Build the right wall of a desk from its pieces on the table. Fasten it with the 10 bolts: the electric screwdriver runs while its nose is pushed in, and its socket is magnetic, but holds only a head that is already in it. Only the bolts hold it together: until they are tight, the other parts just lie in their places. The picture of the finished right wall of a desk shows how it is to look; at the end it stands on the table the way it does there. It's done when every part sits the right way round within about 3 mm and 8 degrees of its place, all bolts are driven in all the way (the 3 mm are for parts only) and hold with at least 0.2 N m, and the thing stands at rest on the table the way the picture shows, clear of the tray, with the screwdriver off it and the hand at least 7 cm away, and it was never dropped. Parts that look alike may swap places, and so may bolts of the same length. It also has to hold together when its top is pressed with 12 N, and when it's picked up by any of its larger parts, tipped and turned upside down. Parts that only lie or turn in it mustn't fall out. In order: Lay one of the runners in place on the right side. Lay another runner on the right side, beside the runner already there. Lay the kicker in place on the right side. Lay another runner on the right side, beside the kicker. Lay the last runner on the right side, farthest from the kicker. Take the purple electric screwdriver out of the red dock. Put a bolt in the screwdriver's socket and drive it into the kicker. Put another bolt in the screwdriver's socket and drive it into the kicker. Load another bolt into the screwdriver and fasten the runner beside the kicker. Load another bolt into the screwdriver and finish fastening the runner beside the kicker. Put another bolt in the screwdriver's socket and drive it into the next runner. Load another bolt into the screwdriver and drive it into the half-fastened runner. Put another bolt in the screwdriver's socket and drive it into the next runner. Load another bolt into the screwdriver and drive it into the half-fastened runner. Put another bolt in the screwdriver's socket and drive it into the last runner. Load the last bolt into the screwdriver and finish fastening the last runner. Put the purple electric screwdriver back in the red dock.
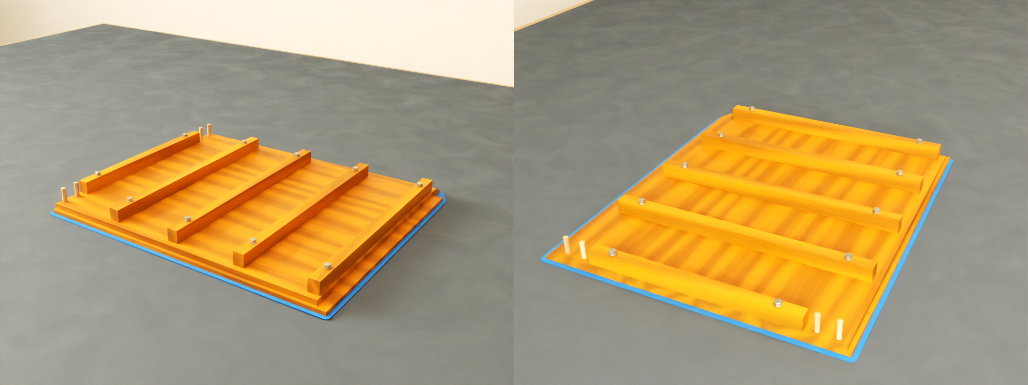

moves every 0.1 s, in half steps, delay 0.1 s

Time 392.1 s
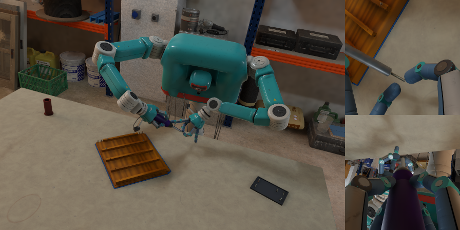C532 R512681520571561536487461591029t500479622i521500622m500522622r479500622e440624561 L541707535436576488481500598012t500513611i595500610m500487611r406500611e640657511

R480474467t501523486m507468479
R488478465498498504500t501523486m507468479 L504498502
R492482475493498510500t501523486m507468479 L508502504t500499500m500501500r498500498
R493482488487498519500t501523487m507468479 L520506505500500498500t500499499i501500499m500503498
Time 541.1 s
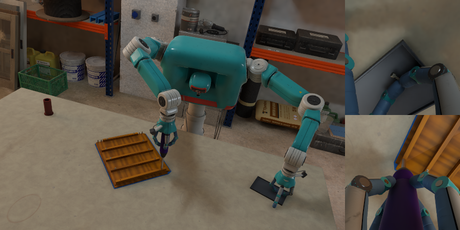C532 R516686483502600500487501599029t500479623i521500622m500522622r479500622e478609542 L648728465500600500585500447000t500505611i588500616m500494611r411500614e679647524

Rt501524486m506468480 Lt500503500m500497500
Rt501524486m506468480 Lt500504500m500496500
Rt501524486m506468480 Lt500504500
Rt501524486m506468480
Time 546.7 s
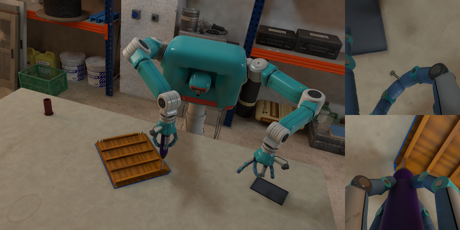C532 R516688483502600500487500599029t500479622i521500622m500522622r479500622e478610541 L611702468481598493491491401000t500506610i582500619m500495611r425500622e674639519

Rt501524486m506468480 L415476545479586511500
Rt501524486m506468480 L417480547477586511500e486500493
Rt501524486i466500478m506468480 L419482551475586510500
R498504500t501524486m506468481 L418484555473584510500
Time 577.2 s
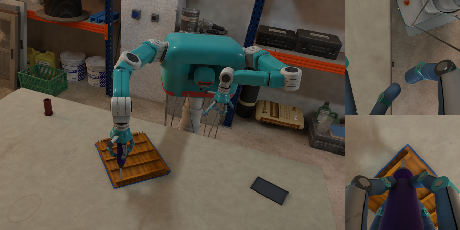C532 R474686462502600500455501590029t500479623i521500622m500521622r479500622e470624534 L588692567500600501449499586012t500513611i595500610m500488611r404500609e657626549

Rt501523487m506468479
Rt501523487m506468480
Rt501523487m506468480
Rt501523487m506468480
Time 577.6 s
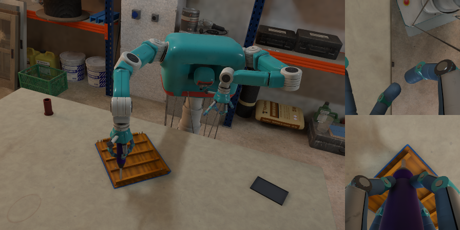C532 R474686462502600500455501590029t500479623i521500622m500521622r479500622e470624534 L588692567500600501449499586012t500513611i595500610m500488611r404500609e657626549

Rt501523487m506468480
Rt501523487m506468480
Rt501523487m506468480
R500506504t501523486m506468479
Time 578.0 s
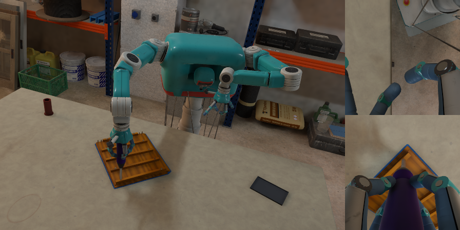C532 R474686462502600500455501590029t500479623i521500622m500521622r479500622e470624534 L588692567500600501449499586012t500513611i595500610m500488611r404500609e657626549

Rt501523486m506468479
Rt501523487i466500477m506468480
Rt501523487m506468480
Rt501523487m506468480
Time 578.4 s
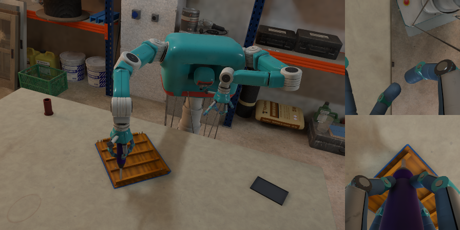C532 R474686462502600500455501589029t500479622i521500622m500521622r479500622e470624534 L588692567500600501449499586012t500513611i595500610m500488611r404500609e657626549

Rt501523487i465500476m506468480
Rt501523487m506468480
Rt501523487m506468480
R498506502t501523487i466500477m506468480
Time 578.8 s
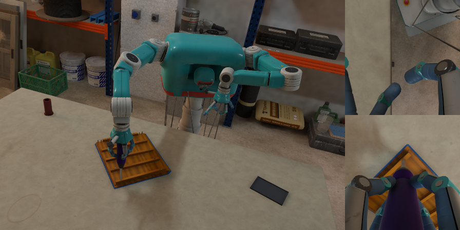C532 R474686462502600500455501589029t500479622i521500622m500521622r479500622e470624534 L588692567500600501449499586012t500513611i595500610m500488611r404500609e657626549

Rt501523487m506468480
Rt501523487i465500476m506468480
Rt501523487m506468480
Rt501523487m506468480
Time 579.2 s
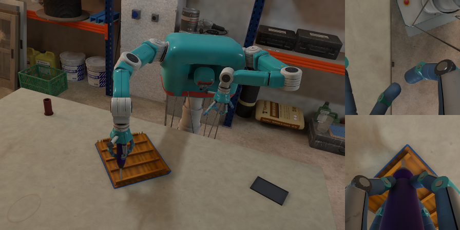C532 R474687462502600500455501589029t500479622i521500622m500521622r479500622e470625534 L588692567500600501449499586012t500513611i595500610m500488611r404500609e657626549

Rt501523487i466500477m506468480
Rt501523487m506468480
Rt501523487i465500476m506468480
Rt501523487m506468480
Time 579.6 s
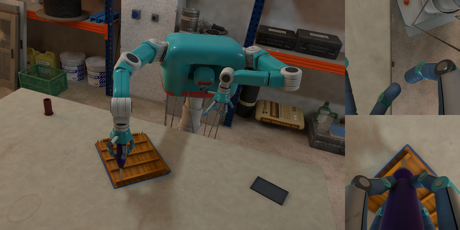C532 R474687462502600500455501589029t500479622i521500622m500521622r479500622e470625534 L588692567500600501449499586012t500513611i595500610m500488611r404500609e657626549

Rt501523487m506468480
Rt501523487m506468480
Rt501523487i466500477m506468480
Rt501523487m506468480
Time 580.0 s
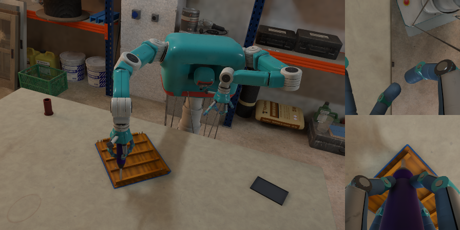C532 R474687462502600500455501589029t500479622i521500622m500521622r479500622e470625534 L588692567500600501449499586012t500513611i595500610m500488611r404500609e657626549

R500504502t501523487i465500476m506468480
Rt501523487m506468480
Rt501523487m506468480
Rt501523487m506468480
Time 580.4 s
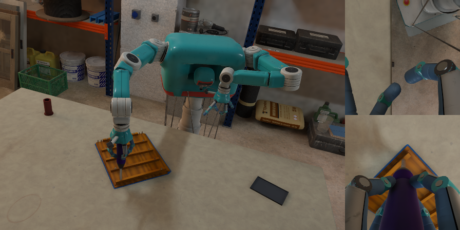C532 R474687462502600500455501589029t500479622i521500622m500521622r479500622e470625534 L588692567500600501449499586012t500513611i595500610m500488611r404500609e657626549

R500504502t501523487m506468480
Rt501523487m506468480
Rt501523487m506468480
R500506502t501523487m506468480
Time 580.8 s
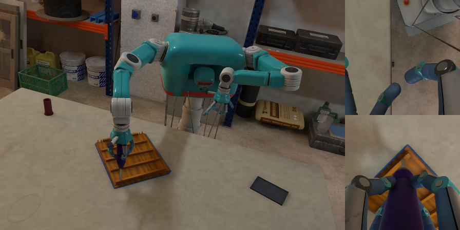C532 R474687462502600500455501589029t500479623i521500622m500521622r479500622e470625534 L588692567500600501449499586012t500513611i595500610m500488611r404500609e657626549

Rt501523487m506468480
Rt501523487m506468480
Rt501523487i466500477m506468480
Rt501523487m506468480
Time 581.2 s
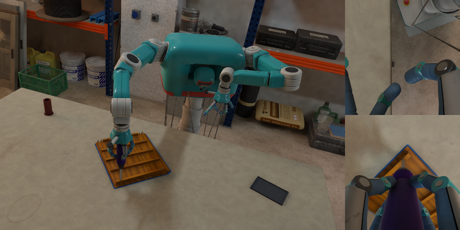C532 R474687462502600500455501590029t500479623i521500622m500521622r479500622e470625534 L588692567500600501449499586012t500513611i595500610m500488611r404500609e657626549

Rt501523487i465500476m506468480
Rt501523487m506468480
Rt501523487m506468480
Rt501523486m506468480
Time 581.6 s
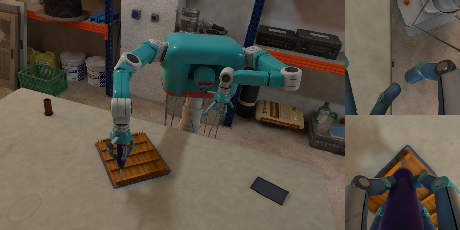C532 R474687462502600500455501590029t500479623i521500622m500521622r479500622e470625534 L588692567500600501449499586012t500513611i595500610m500488611r404500609e657626549

Rt501523486m506468480
Rt501523486m506468480
Rt501523486m506468480
R500506504t501523486m506468480
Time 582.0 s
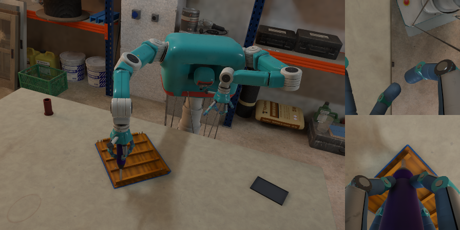C532 R474687462502600500455501590029t500479622i521500622m500521622r479500622e470625534 L588692567500600501449499586012t500513611i595500610m500488611r404500609e657626549

Rt501523486m506468480
Rt501523487i466500477m506468480
Rt501523487m506468480
Rt501523487i465500476m506468480
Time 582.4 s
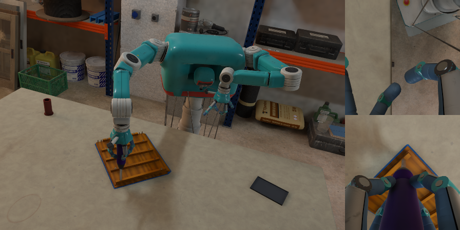C532 R474688462502600500455501589029t500479622i521500622m500521622r479500622e470625534 L588692567500600501449499586012t500513611i595500610m500488611r404500609e657626549

Rt501523487m506468480
R498504502t501523487m506468480
Rt501523487m506468480
R500504502t501523486m506468480
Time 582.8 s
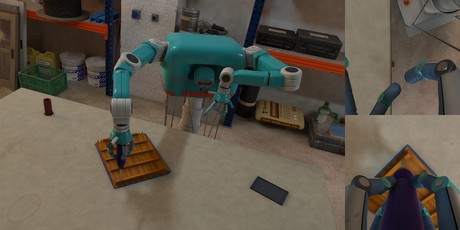C532 R474688462502600500455501589029t500479622i521500622m500521622r479500622e470625534 L588692567500600501449499586012t500513611i595500610m500488611r404500609e657626549

Rt501523486m506468480
Rt501523487i466500477m506468480
Rt501523487m506469480
R500504502t501523486m506469480
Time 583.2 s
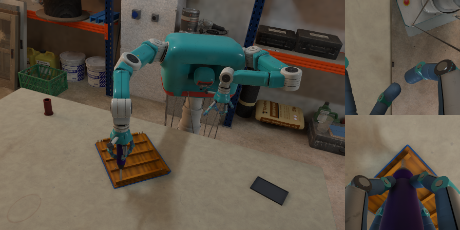C532 R474688462502600500455501589029t500479622i521500622m500522622r479500622e470625534 L588692567500600501449499586012t500513611i595500610m500488611r404500609e657626549

Rt501523486i465500476m506469480
Rt501523486m506469480
Rt501523486m506469480
Rt501523487i466500477m506469480
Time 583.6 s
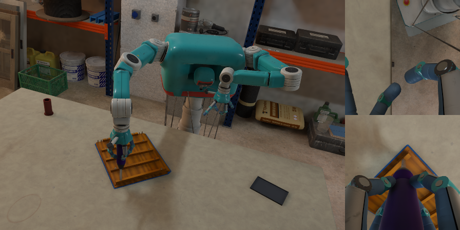C532 R474688462502600500455501589029t500479622i521500622m500522622r479500622e470625534 L588692567500600501449499586012t500513611i595500610m500488611r404500609e657626549

Rt501523487m506469480
Rt501523486m506469480
Rt501523486i465500476m506469480
Rt501523486m506469480
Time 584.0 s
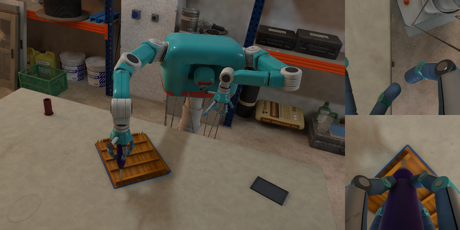C532 R474688462502600500455501590029t500479622i521500622m500522622r479500622e470625534 L588692567500600501449499586012t500513611i595500610m500488611r404500609e657626549

Rt501523486m506469480
Rt501523487i466500477m506469480
Rt501523487m506469480
Rt501523486m506469480
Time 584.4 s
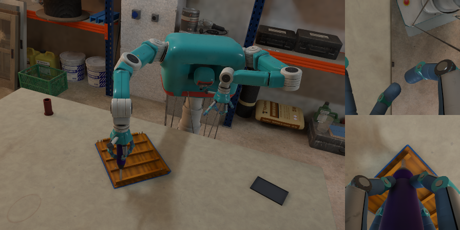C532 R474688462502600500455501590029t500479622i521500622m500522622r479500622e470625534 L588692567500600501449499586012t500513611i595500610m500488611r404500609e657626549

Rt501523486i465500476m506469480
Rt501523486m506469480
Rt501523486m506469480
Rt501523486m506469480
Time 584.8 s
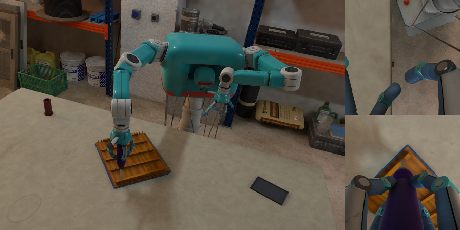C532 R474688462502600500455501590029t500479622i521500622m500522622r479500622e470625534 L588692567500600501449499586012t500513611i595500610m500488611r404500609e657626549

Rt501523486m506469480
Rt501523486m506469480
Rt501523486m506469480
Rt501523486m506469480
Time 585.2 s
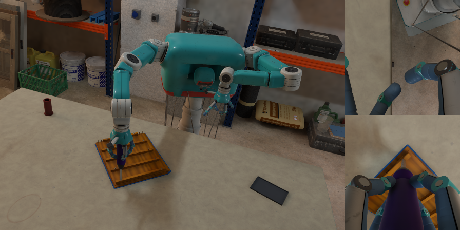C532 R474688462502600500455501590029t500479622i521500622m500522622r479500622e470625534 L588692567500600501449499586012t500513611i595500610m500488611r404500609e657626549

Rt501523486m506469480
Rt501523486m506469480
Rt501523487i466500477m506469481
Rt501523487m506469481
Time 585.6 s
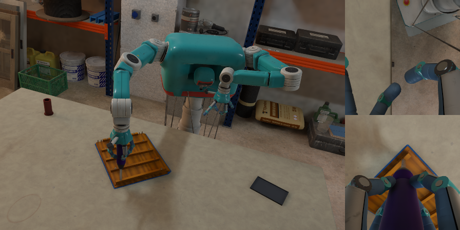C532 R474688462502600500455501590029t500479622i521500622m500522622r479500622e470625534 L588692567500600501449499586012t500513611i595500610m500488611r404500609e657626549

Rt501523486i465500476m506469480
Rt501523487m506469481
Rt501523486m506469480
Rt501523486m506469480
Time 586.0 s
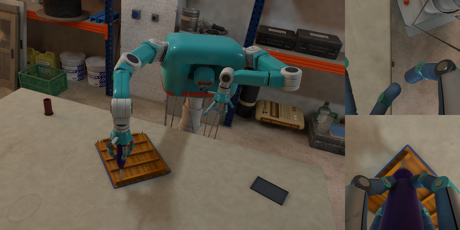C532 R474688462502600500455501590029t500479622i521500622m500522622r479500622e470625534 L588692567500600501449499586012t500513611i595500610m500488611r404500609e657626549

Rt501523487i466500477m506469481
Rt501523487m506469481
Rt501523486i465500476m506469480
Rt501523487m506469481
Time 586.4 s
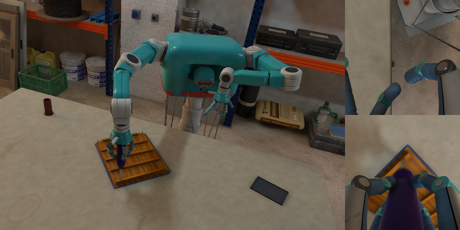C532 R474688462502600500455501590029t500479622i521500622m500522622r479500622e470625534 L588692567500600501449499586012t500513611i595500610m500488611r404500609e657626549

Rt501523486m506469480
Rt501523486i466500476m506469480
Rt501523486m506469480
Rt501523487m506469481
Rt501523487i466500477m506469481
Rt501523487m506469481
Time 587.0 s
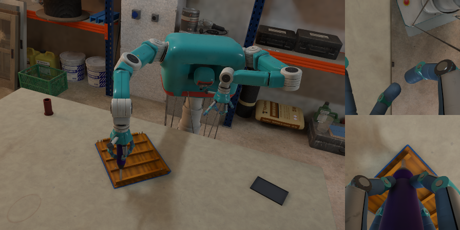C532 R474688462502600500455501590029t500479622i521500622m500522622r479500622e470625534 L588692567500600501449499586012t500513611i595500610m500488611r404500609e657626549

Rt501523487m506469481
Rt501523487m506469481
Rt501523487m506469481
Rt501523487m506469481
Rt501524487m506469481
Rt501524487m506469481
Rt501524487m506469481
Rt501524486m506469481
Rt501524486m506469481
Rt501524486m506469481
Rt501524486m506469481
Rt501524486m506469481
Rt501524486m506469481
Rt501524486m506469481
Rt501524486m506469481
Rt501524486m506469481
Rt501524486m506469481
Rt501524486m506469481
Rt501524486m506469481
Rt501524486m506469481
Rt501524486m506469481
Rt501524486m506469481
Rt501524486m506469481
Rt501524486m506469481
Rt501524486m506469481
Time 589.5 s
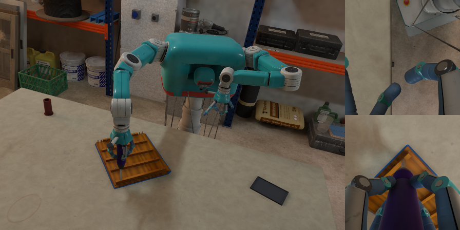C532 R474688462502600500455501589029t500479623i521500622m500521622r479500622e470625534 L588692567500600501449499586012t500513611i595500610m500488611r404500609e657626549

Rt501524486m506469481
Rt501524486m506469481
Rt501524486m506469481
Rt501524486m506469481
Rt501524486m506469481
Rt501524486m506469481
Rt501524486m506469481
Rt501524486m506469481
Rt501524486m506469481
Rt501524486m506469481r531499480
Rt501524486m506469481r531499480
Rt501524486m506469481r531499480
Rt501524486i466499477m506469481r531499480
Rt501524486i466499477m506469481r531499480
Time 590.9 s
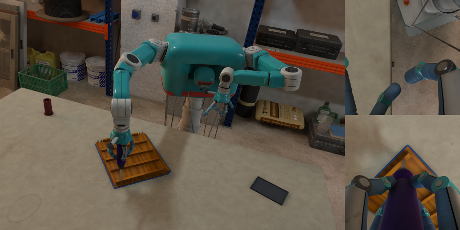C532 R474688462502600500455501590029t500479623i521500622m500521622r479500622e470625534 L588692567500600501449499586012t500513611i595500610m500488611r404500609e657626549

Rt501524486i466499477m506469481r531499480
Rt501524486i466499477m506469481r531499480
Rt501524486i466499477m506469481r531499480
Rt501524486i466499477m506469481r531499480
Rt501524486i466499477m506469481r531499480
Rt501524486i466499477m506469481r531499480
Rt501524486i466499477m506469481r531499480
Rt501524486i466499477m506469481r531499480
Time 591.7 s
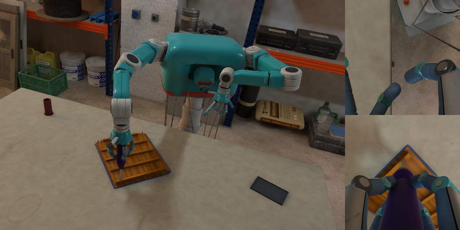C532 R474688462502600500455501590029t500479623i521500622m500521622r479500622e470625534 L588692567500600501449499586012t500513611i595500610m500488611r404500609e657626549

Rt501524486i466499477m506469481r531499480
Rt501524486i466499477m506469481r531499480
Rt501524486i466499477m506469481r531499480
Rt501524486i466499477m506469481r531499480
Rt501524486i466499477m506469481r531499480
Rt501524486i466499477m506469482r531499480
Rt501524486i466499477m506469482r531499480
Rt501524486i466499477m506469482r531499480
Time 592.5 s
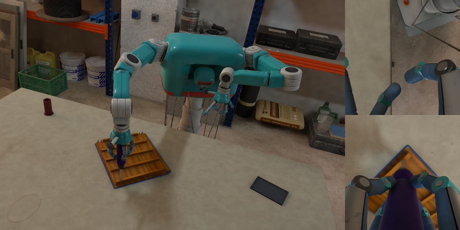C532 R474688462502600500455501590029t500479623i521500622m500522622r479500622e470625534 L588692567500600501449499586012t500513611i595500610m500488611r404500609e657626549

Rt501524486i466499477m506469481r531499480
Rt501524486i466499477m506469481r531499480
Rt501524486i466499477m506469481r531499480
Rt501524486i466499477m506469481r531499480
Rt501524486i466499477m506469481r531499480
Rt501524486i466499477m506469481r531499480
R500500502t501524486i466499477m506469482r531499480
R500492504t501524486i466499477m506469482r531499480
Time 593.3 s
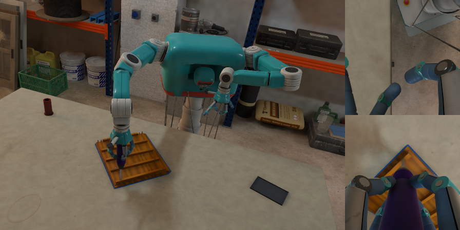C532 R474688462502600500455501590029t500479623i521500622m500522622r479500622e470625534 L588692567500600501449499586012t500513611i595500610m500488611r404500609e657626549

R500476504t501524486i466499477m506469481r531499480
R498456504t501524486i466499477m506469481r531499480
R489442513498508500500t501524486i465499476m506469481r531499480
R472454536500518500500t501524486i465499476m506469481r531499480
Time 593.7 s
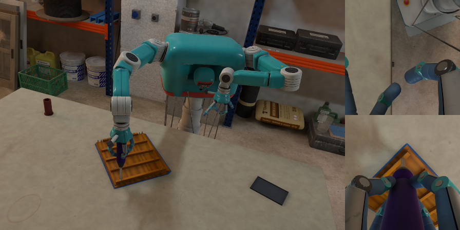C532 R474682463502600500456500590029t500479623i521500622m500522622r479500622e467620536 L588691566500600501449499586012t500513611i595500610m500488611r404500609e657626549

R450470555500530500500t501524486i466499477m506469481r531499480e423452545
R438480568500538500500t501524486i466499477m506469481r531499480
R431480576500542500500t501524486i465499476m506469481r531499480
R429480580500544500500t501524486i465499476m506469481r531499480
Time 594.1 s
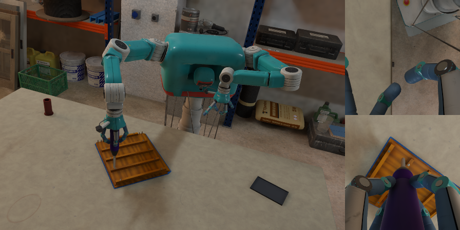C532 R463677475501600500478500598029t500479623i521500622m500522622r479500622e449611548 L588691566500600501449499586012t500513611i595500610m500488611r404500609e657626549

R427480580502544500500t501524486i466499476m506469481r531499480
R427480578502544500500t501524486i466499477m506469481r531499480
R429480578500544502500t501524486i466499476m506469481r531499480
R429480580500544502500t501524486i465499476m506469481r531499480
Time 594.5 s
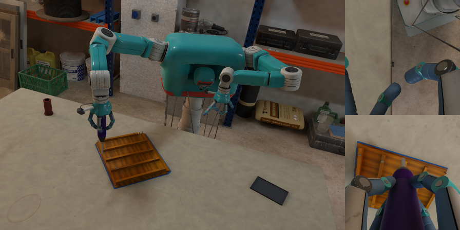C532 R447674491501600500512500599029t500479623i521500622m500522622r479500622e435607565 L588692566500600501449499586012t500513611i595500610m500488611r404500609e657626549

R429480580500542500500t501524486i465499476m506469481r531499480
R427480578500542500500t501524486i465499476m506469481r531499480
R427480576502544500500t501524486i466499476m506469481r531499480
R429480574502544500500t501524486i466499477m506469481r531499480
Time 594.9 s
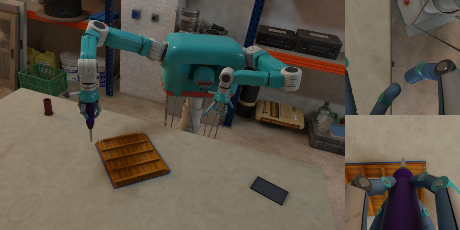C532 R431671508500600499543501590029t500479623i521500622m500522622r479500622e426606582 L588692566500600501449499586012t500513611i595500610m500488611r404500609e657626549

R431480574500544500500t501524486i465499476m506469481r531499480
R431480578500544502500t501524486i465499476m506469481r531499480
R429478580500542502500t501524486i465499476m506469481r531499480
R427480582500542500500t501524486i466499476m506469481r531499480
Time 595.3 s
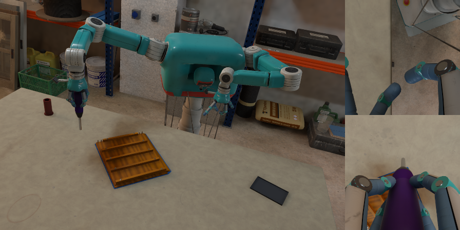C532 R415668524499600500570501571029t500479623i521500622m500522622r479500622e421608599 L588692566500600501449499586012t500513611i595500610m500488611r404500609e657626549

R427482580500544500500t501524486i466499477m506469481r531499480e492518566
R429482576500544500500t501524486i465499476m506469481r531499480
R429482576500544500500t501524486i465499476m506469481r531499480
R429478576502544502500t501524486i465499476m506469481r531499480
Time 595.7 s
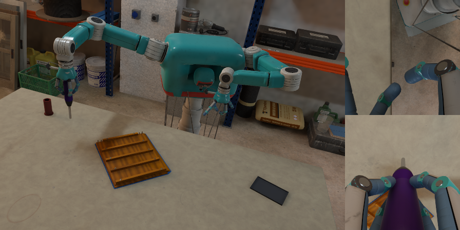C532 R399665541500600499590501545029t500479623i521500622m500522622r479500622e420611612 L588692567500600501449499586012t500513611i595500610m500488611r404500609e657626549

R429476574500544502500t501524486i466499477m506469481r531499480e499512542
R429478574500544500500t501524486i466499477m506469481r531499480
R431482574500542500500t501524486i465499476m506469481r531499480
R433482576500542502500t501524486i465499476m506469481r531499480
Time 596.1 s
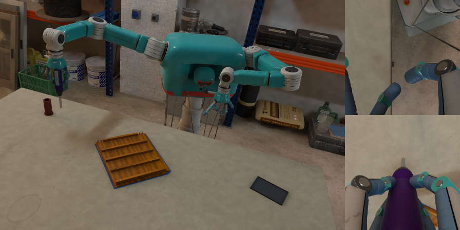C532 R384661557499600500599501513029t500479623i521500622m500521622r479500622e420613621 L588691567500600501449500586012t500513611i595500610m500488611r404500609e657626549

R433480576500544502500t501524486i465499476m506469481r531499480
R431480576500544502500t501524486i466499477m506469481r531499480e501504510
R429484576500542500500t501524486i466499476m506469481r531499480
R434488570500540500500t501524486i465499476m506469481r531499480
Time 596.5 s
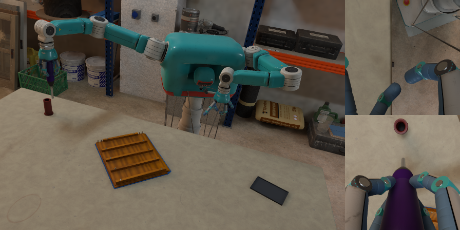C532 R368659574498600500598502480029t500479623i521500622m500521622r479500622e421614624 L588692567500600501449499586012t500513611i595500610m500488611r404500609e657626549

R450500555500532502500t501524486i465499476m506469481r531499480
R472516532500520502500t501524486i465499476m506469481r531499480
R487524515t501524486i465499476m506469481r531499480
R498520504t501524486i465499476m506469481r531499480
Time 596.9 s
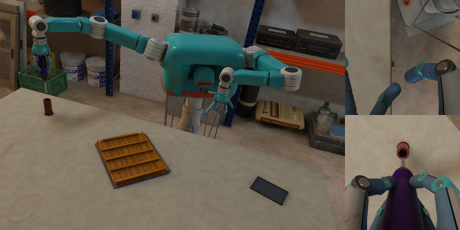C532 R359661583498600500592502460029t500479623i521500622m500521622r479500622e421614623 L588691567500600501449500586012t500513611i595500610m500488611r404500609e657626549

R502512502t501524486i465499476m506469481r531499480
Rt501524486i465499476m506469481r531499480
Rt501524486i465499476m506469481r531499480
Rt501524486i465499476m506469481r531499480
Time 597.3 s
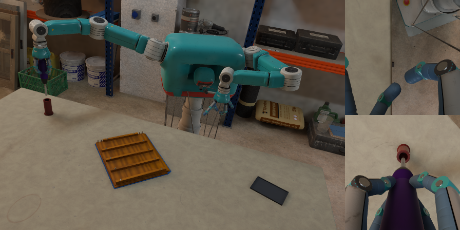C532 R359664584498600500592502461029t500479623i521500622m500521622r479500622e421614623 L588691567500600501449499586012t500513611i595500610m500488611r404500609e657626549

Rt501524486i465499476m506469481r531499480
Rt501524486i466499476m506469481r531499480
Rt501524486i466499476m506469481r531499480
Rt501524486i465499476m506469481r531499480
Rt501524486i465499476m506469481r531499480
Rt501524486i465499476m506469481r531499480
Rt501524485i466499476m506469480r531499480
Rt501524485i466499476m506469480r531499480
